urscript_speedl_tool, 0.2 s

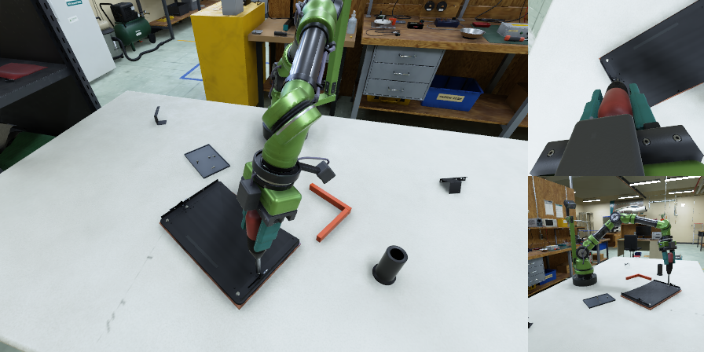R -23 376 254, -24 96 -12, -47 -1 88, 41. Camera 542, -2 69 73, 100 2 0

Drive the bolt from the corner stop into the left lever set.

speedl(in_tool([-0.003, 0.000, 0.015, 0.00, 0.00, 0.00]), a=5)
rq_move(172)
